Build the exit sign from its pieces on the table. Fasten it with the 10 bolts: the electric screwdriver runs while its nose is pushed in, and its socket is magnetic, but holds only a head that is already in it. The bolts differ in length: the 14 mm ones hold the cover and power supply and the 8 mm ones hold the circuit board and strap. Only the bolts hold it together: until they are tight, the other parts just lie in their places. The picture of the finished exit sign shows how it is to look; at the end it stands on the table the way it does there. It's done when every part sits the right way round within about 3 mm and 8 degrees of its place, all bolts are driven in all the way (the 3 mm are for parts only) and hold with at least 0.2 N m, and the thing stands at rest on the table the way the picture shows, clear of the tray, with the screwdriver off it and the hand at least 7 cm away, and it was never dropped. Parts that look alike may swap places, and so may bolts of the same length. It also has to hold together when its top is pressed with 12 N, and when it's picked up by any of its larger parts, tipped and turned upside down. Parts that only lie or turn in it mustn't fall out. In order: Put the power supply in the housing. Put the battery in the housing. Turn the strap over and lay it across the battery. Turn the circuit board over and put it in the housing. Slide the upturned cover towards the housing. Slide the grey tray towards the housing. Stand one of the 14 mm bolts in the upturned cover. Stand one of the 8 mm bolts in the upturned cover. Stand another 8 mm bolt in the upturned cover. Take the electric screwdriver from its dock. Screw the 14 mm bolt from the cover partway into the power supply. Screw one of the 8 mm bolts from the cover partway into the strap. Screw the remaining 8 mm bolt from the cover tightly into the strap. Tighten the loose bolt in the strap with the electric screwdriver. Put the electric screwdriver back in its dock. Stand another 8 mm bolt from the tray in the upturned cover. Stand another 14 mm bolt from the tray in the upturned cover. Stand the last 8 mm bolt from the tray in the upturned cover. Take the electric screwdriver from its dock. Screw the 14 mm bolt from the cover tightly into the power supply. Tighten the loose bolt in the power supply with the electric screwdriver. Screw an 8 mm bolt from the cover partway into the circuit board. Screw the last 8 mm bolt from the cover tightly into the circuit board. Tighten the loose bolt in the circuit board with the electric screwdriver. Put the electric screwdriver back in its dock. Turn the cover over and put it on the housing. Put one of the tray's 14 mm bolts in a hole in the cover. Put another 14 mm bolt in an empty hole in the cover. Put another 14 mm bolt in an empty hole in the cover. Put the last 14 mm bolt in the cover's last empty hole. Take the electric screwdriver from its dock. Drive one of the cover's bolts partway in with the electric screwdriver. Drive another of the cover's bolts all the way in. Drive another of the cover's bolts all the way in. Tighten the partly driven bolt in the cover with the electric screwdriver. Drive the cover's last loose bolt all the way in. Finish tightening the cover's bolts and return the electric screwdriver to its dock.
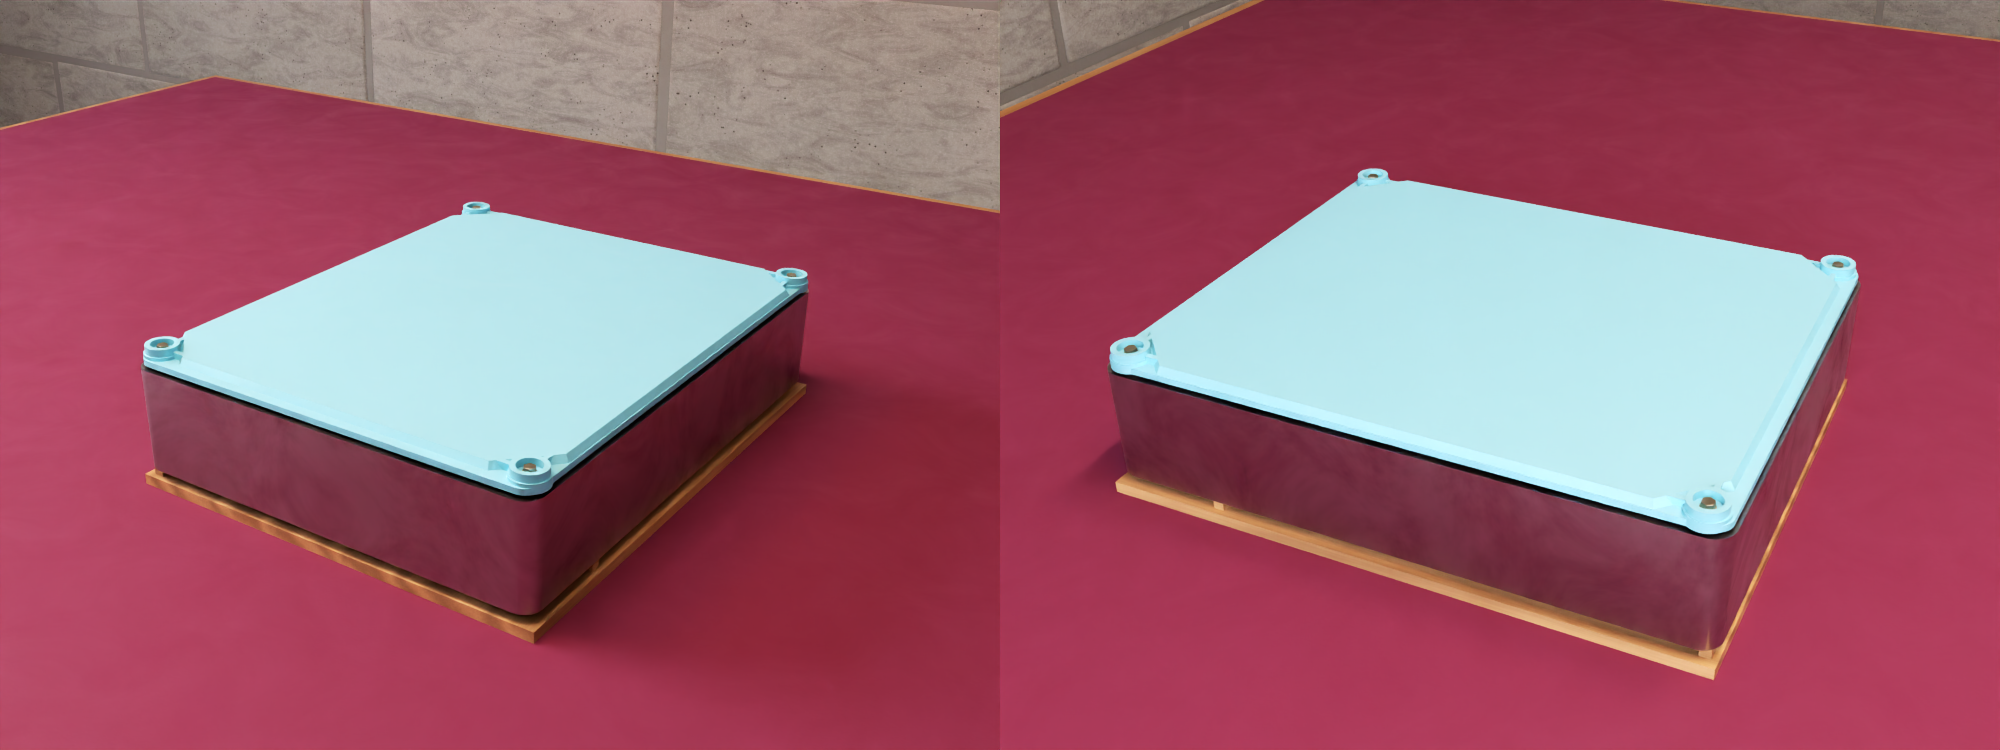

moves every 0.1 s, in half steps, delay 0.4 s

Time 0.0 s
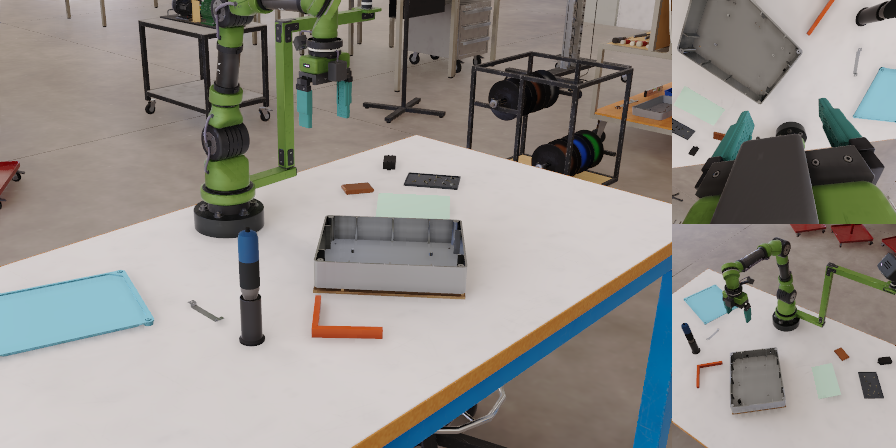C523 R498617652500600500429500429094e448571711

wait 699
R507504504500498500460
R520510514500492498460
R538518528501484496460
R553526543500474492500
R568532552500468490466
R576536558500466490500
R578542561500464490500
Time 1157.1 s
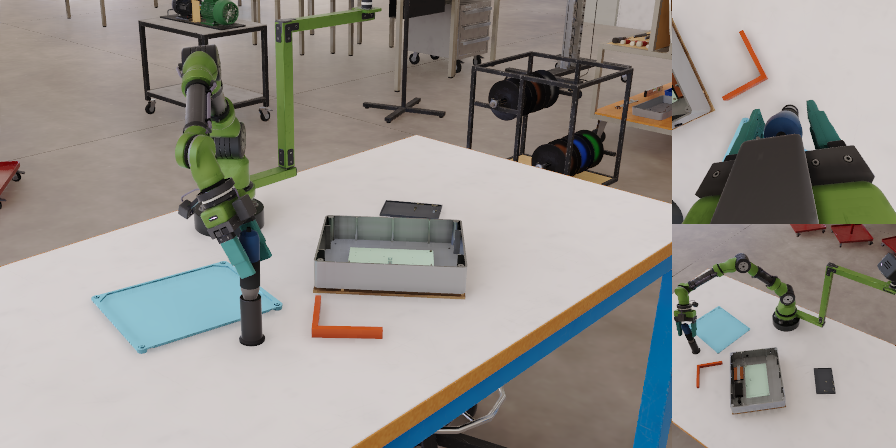C523 R469665584545588485468500405062e436592667

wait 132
R500500500500500500508
R492488502
R482474504
R471454507
R464436513500500500460
R466424514500500500460
R472420513500500500460
R479426507502504501460
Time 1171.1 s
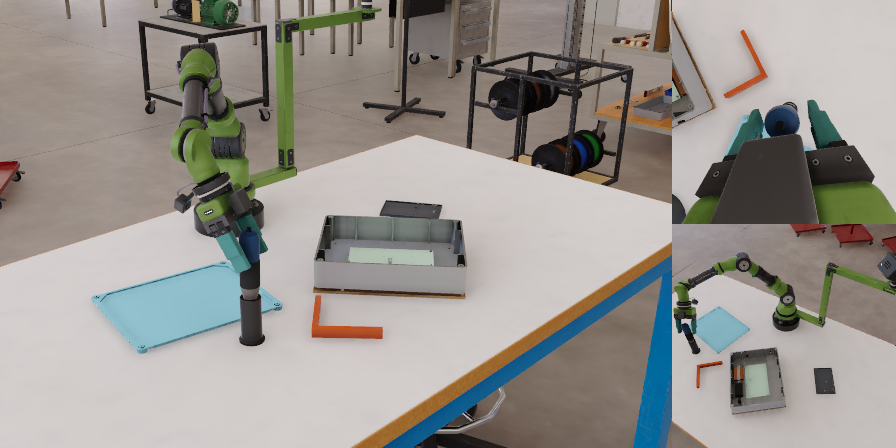C523 R466659585545588485468500405070e435590669

R486438503504510501470
R482460500513526501500
R469482499523544503500
R463496499530556503500
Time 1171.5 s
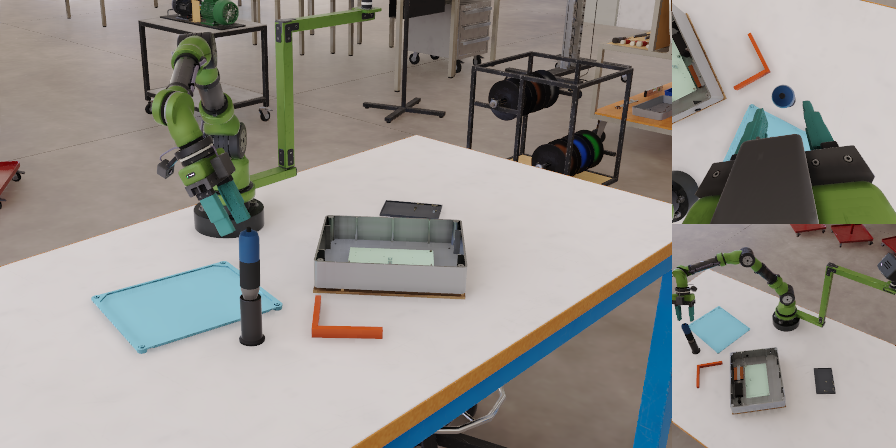C523 R459643587544588484466500406038e434586674

R463500499530560505500
R463500499530560505500
R461502501530560503500
R460502503528562504500
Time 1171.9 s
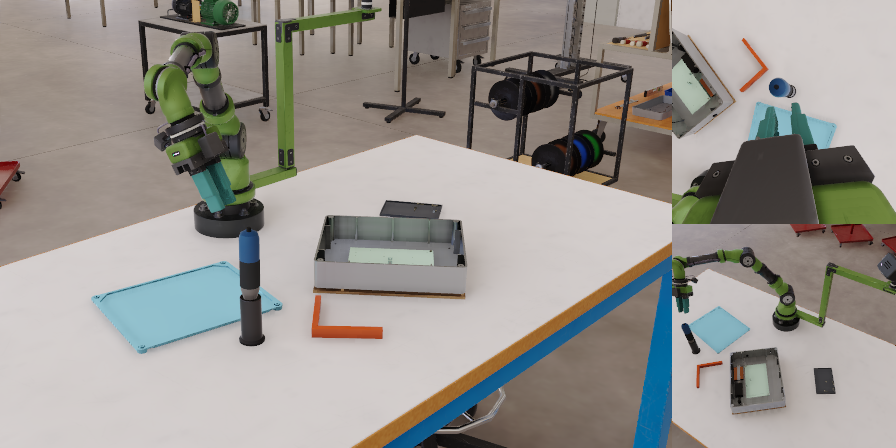C523 R453637587538591486440512421022e435587673

R460504505528562506500
R463502507526562506500
R465500508524562507500
R465500508525562509500
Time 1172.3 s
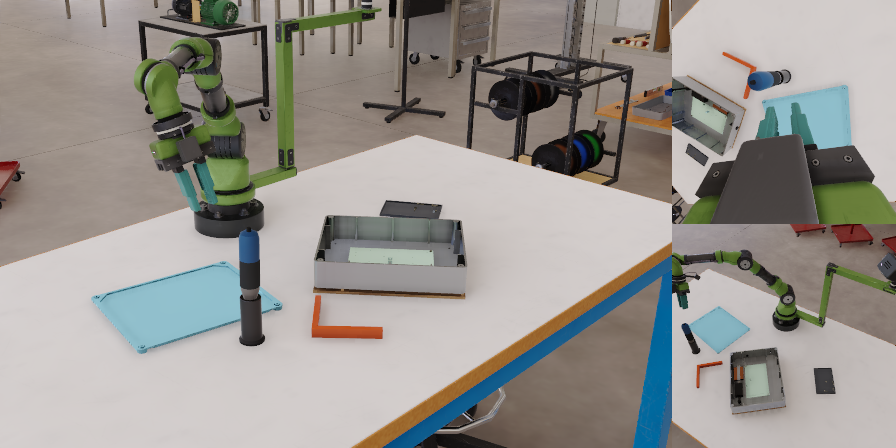C523 R445637587529595491412523460022e436589670

R465502508525562509500
R463502509523562509500
R464500511521564511500
R464500513519564512500
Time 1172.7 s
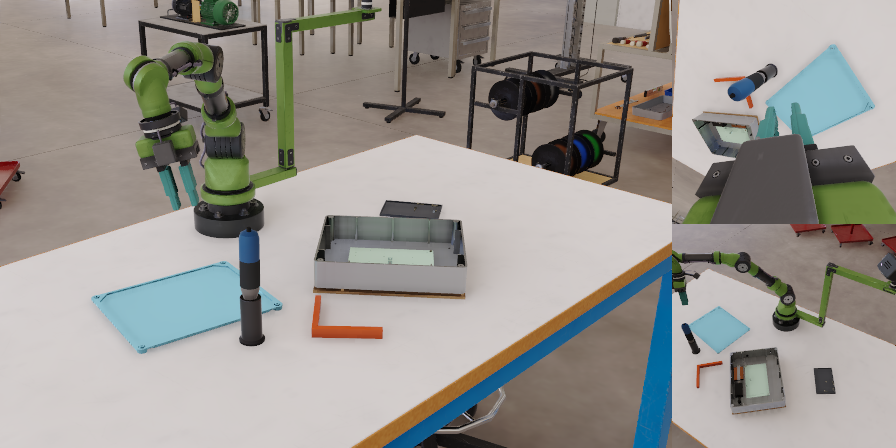C523 R437637589521598497403522509022e437592667

R467498516519562512500
R465500519520562514500
R463500519518564514500
R464500521516564515500
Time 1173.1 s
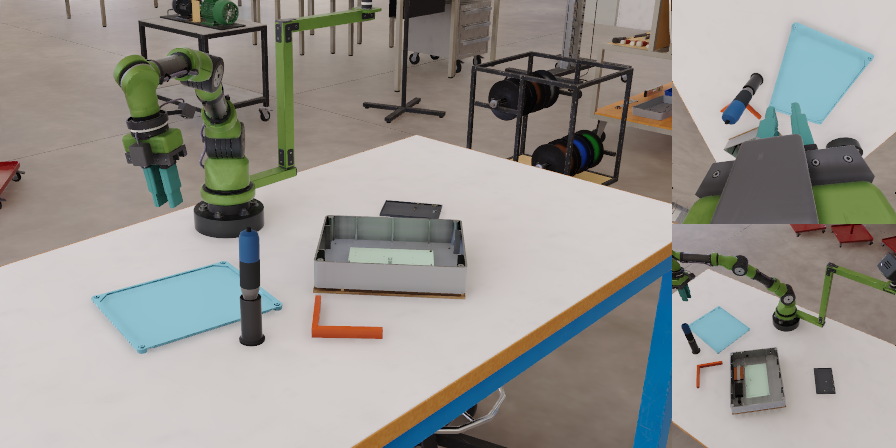C523 R429637591514599504418509556022e437595664

R466500522516562517500
R468502522516562517500
R468502522515564519500
R466500522515562519500
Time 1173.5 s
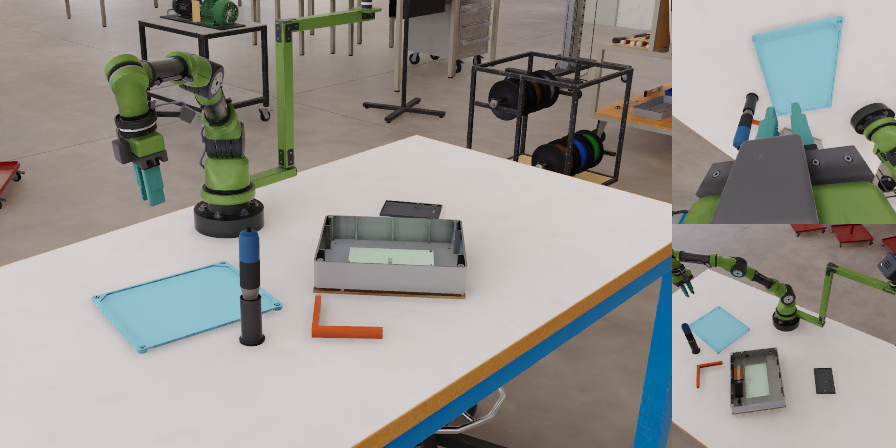C523 R421637596508599512453493588022e436597662

R467500524515562519500
R467498524513562521500
R469500524514562523500
R471504525512562524500
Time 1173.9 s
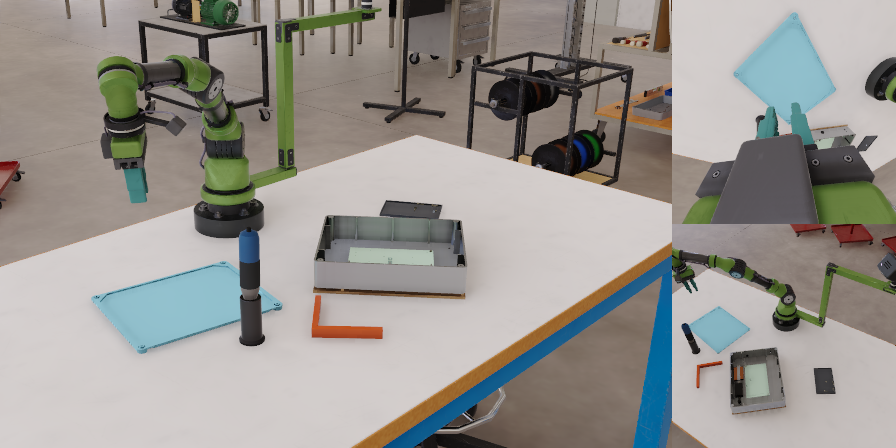C523 R414637600502598521500479598022e436599660

R469508526512560524500
R472532519512558524500
R471562509511554522500
R477586497508538517500
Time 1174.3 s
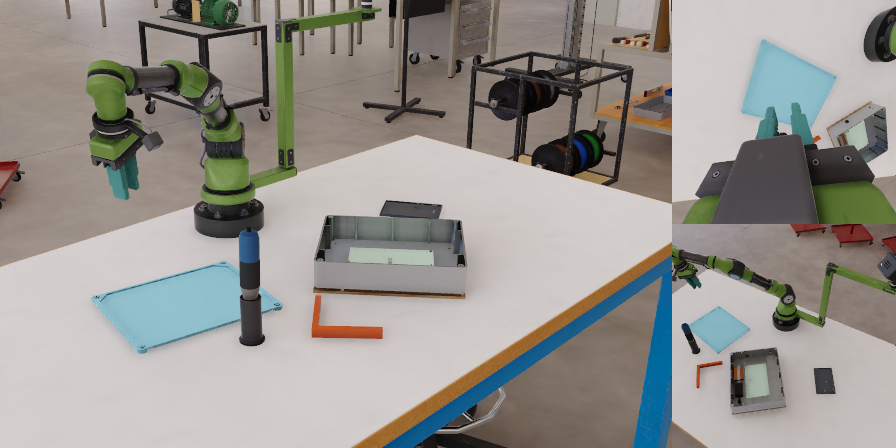C523 R407637606498595530548474584022e436601659

R481598488504522509500
R488602482
R491600480e508552473
R495600479
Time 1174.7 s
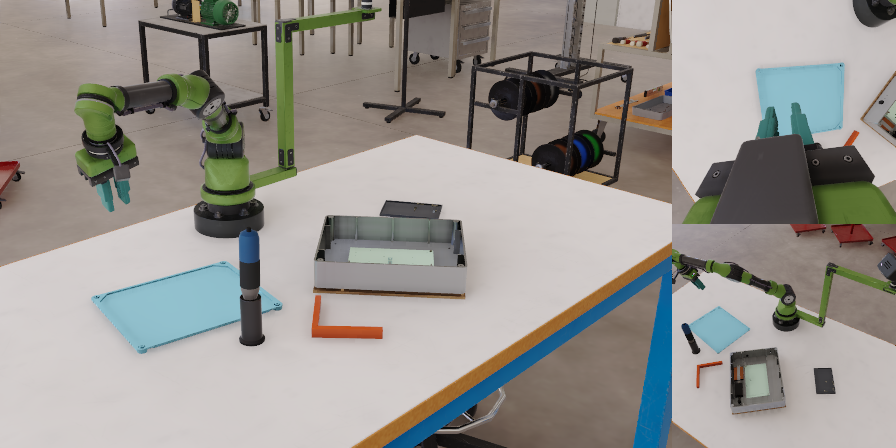C523 R401649608497592539579479557022e437607655

R495598481
R496594482
R496586482
R497568486
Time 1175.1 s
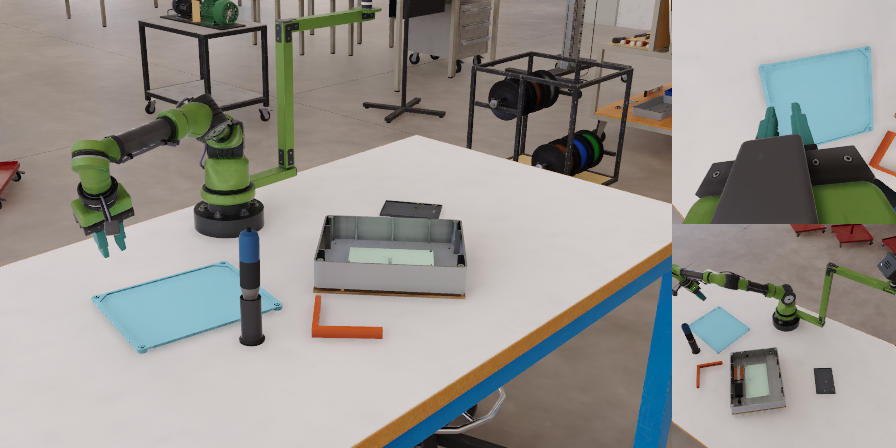C523 R399671604497592540582479554022e439618649

R498546490
R501522494
hold
R500500498
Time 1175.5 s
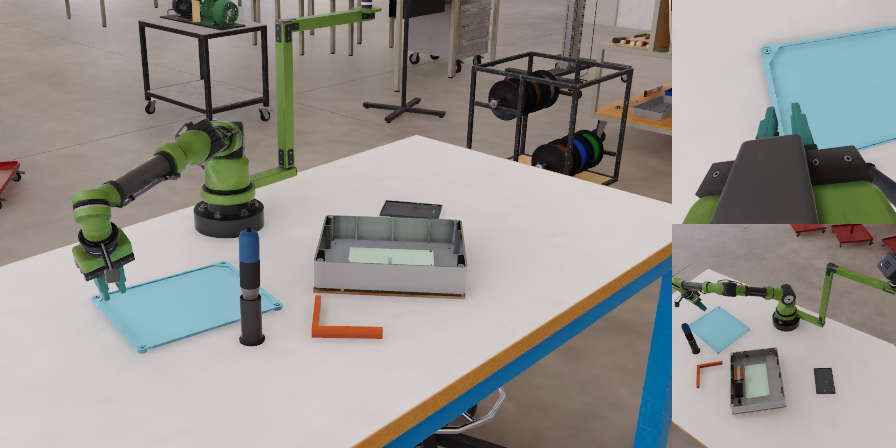C523 R398690601497592540582479554022e437628645

hold
hold
hold
hold
hold
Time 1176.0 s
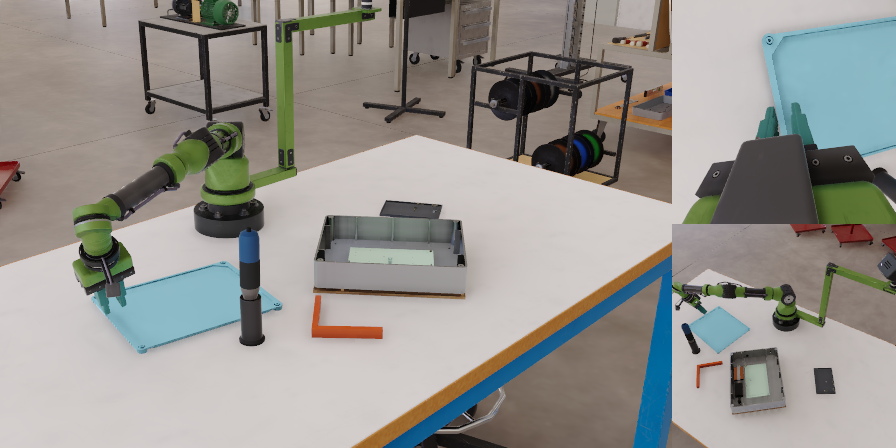C523 R398693600497592539581480554022e437630645

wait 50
R500506500
R499518496
R497524495
R495524497
R498518499
R500510498
hold
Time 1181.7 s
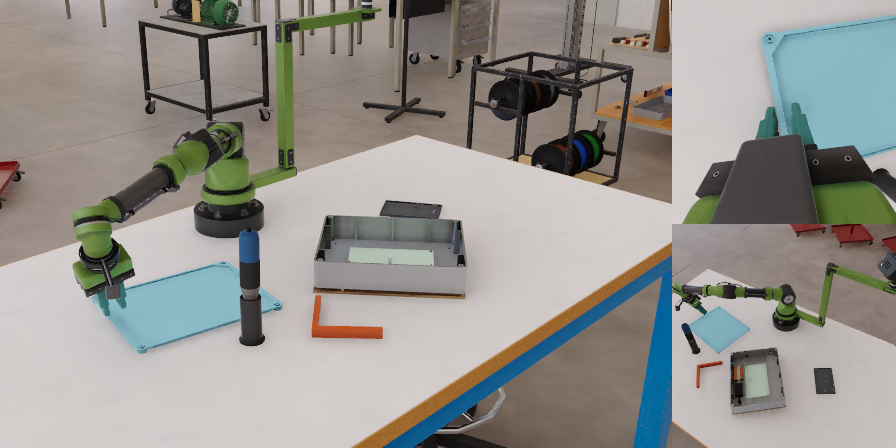C523 R398695599497592539581479554022e436632644

hold
hold
hold
hold
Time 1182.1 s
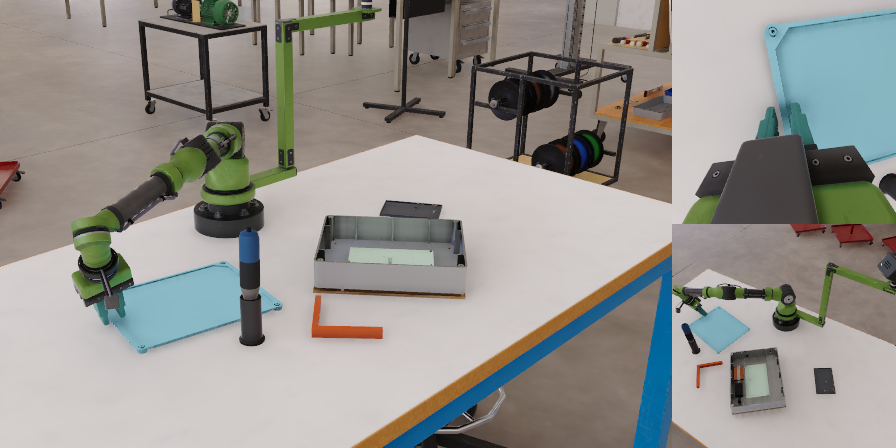C523 R398698599497592539581480554022e435634644

R500504500
R500506500
R500508500
R498508500
R500506500
R500504500
R502506500
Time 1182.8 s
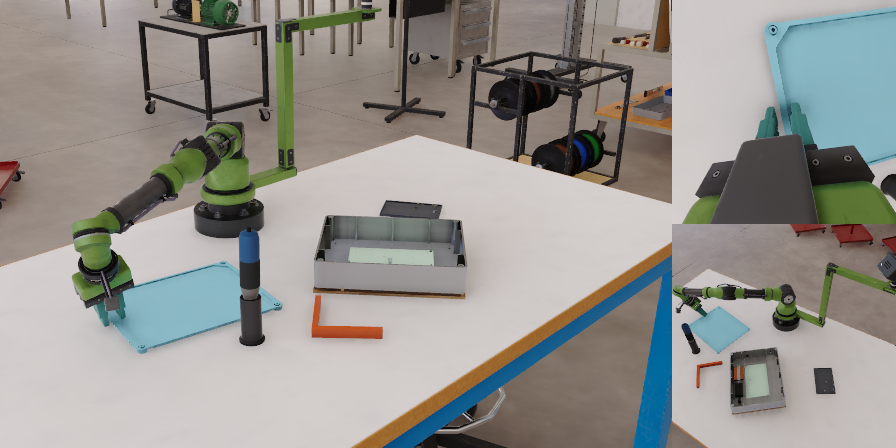C523 R398699599497592539581480554022e435635644

R500500500
hold
hold
hold
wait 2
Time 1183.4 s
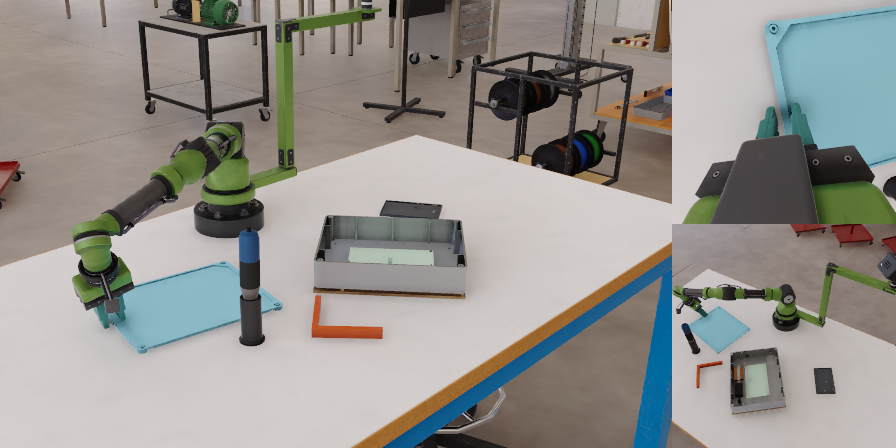C523 R397700599497592539581480554022e435635644

hold
hold
R502500500500500500478
hold
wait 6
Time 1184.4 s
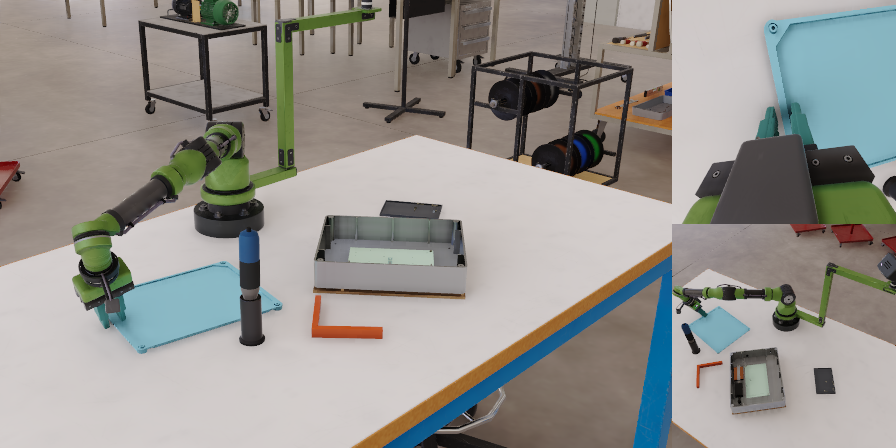C523 R398700599497592539581479554011e435635644

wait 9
R500494500499502502500
R500484502497502505500
R500468502494500510500
R502452501491500514500
R505442503488500517500
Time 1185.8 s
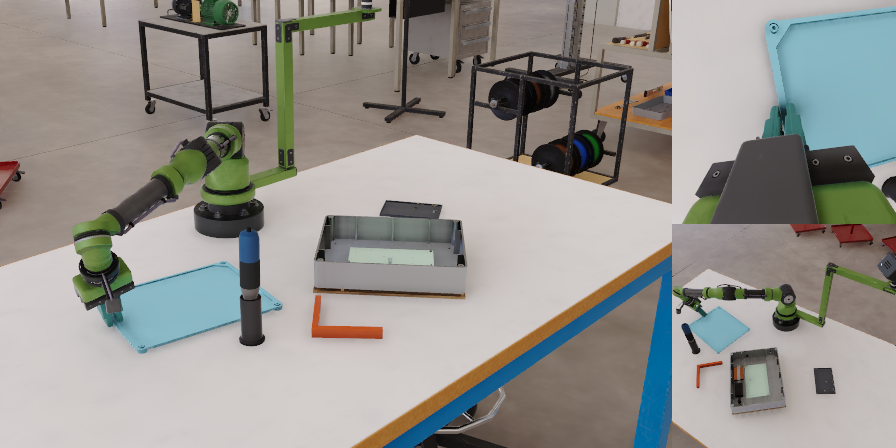C523 R398700599496592539581480555009e436634644

R510434506487500522500
R513426509485500524500
R515422511484500527500
R520420514482500527500
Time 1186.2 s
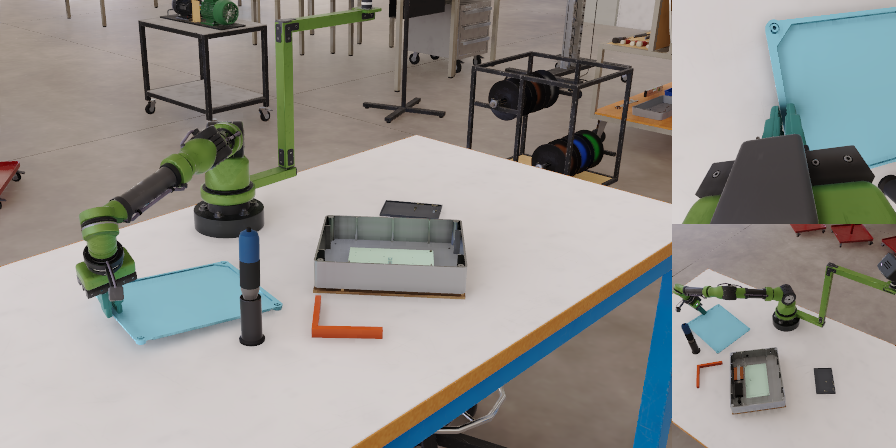C523 R398692599488593534582490556009e445625647

R527420518482500527500
R534420523484500527500
R537424524484500527500
R539430526482500527500e578484561
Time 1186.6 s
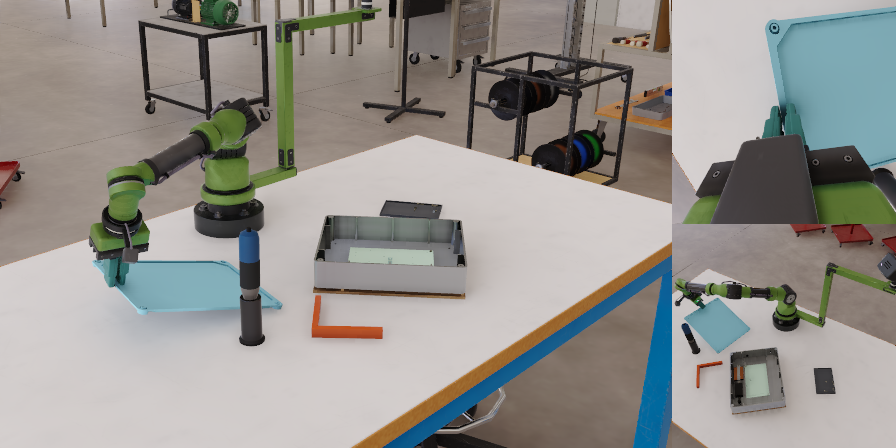C523 R401676601471593522582513556009e462613655

R541434527482502527500
R544436529484502527500
R547438532484502527500
R551440533482500527500
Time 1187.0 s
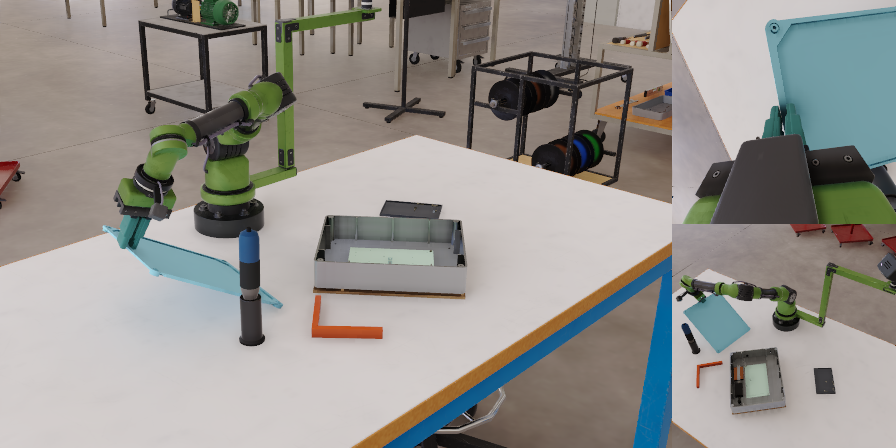C523 R408659606452587508576537553009e479606669

R553444535482500529500
R554448538484502527500
R557452540484500527500
R561458541482500529500
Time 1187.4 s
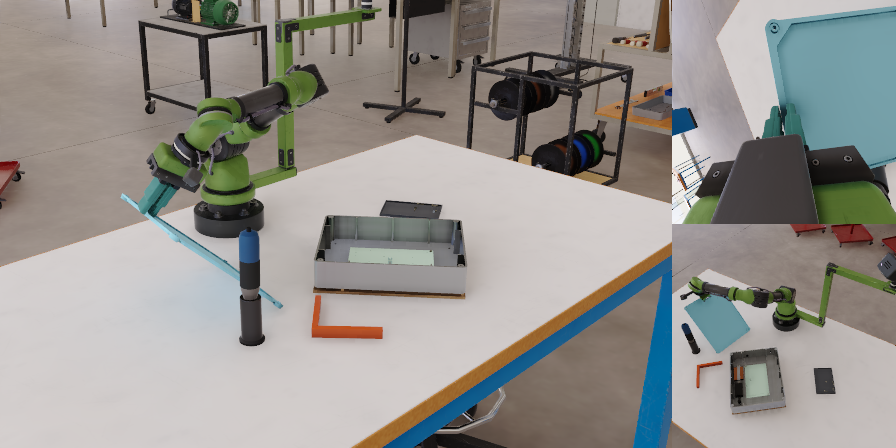C523 R418646613435576497567559545009e494607685

R564464544482502529500
R566472544484502527500
R566476544484502527500
R566480546482500527500
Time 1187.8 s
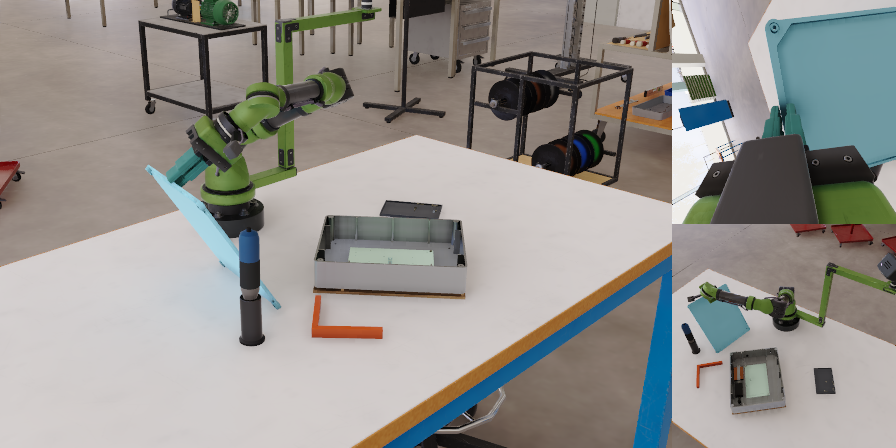C523 R430635621421560487553577536009e507615701

R569486547482500527500
R569490547484502527500
R570496545484502527500
R565500540485500524500
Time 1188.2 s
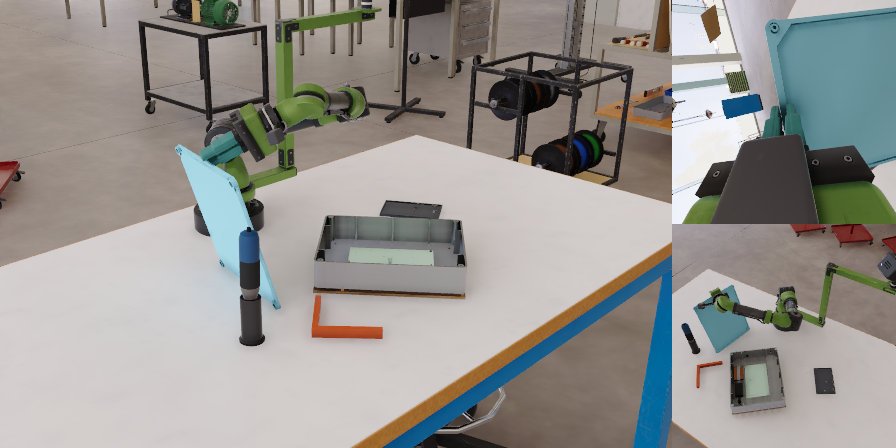C523 R444628631411540480536590524009e515630716

R554502536486500520500
R542504529489502515500
R530504522492502510500
R519504512497500505500
